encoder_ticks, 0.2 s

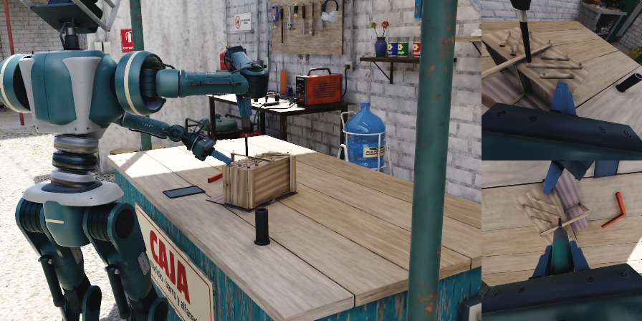R joints 83 59 -70 95 -102 100 -112, 504 -357 332, 14 -10 -98, 58 81 0, 32. L joints 66 -12 -102 62 -95 12 -15, 421 -312 169, 12 -88 -47, -99 -13 -1, 0. Torso joints 465. Base. Camera -1197 -972 599, 91 34 -24, 34 -94 -3
2991,2724,1250,3132,886,3185,778,32,2801,1915,891,2756,971,2187,1875,0,465,0,0,2048

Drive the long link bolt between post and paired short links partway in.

2990,2720,1248,3120,885,3186,771,0,2801,1914,891,2753,974,2189,1872,0,465,0,0,2048
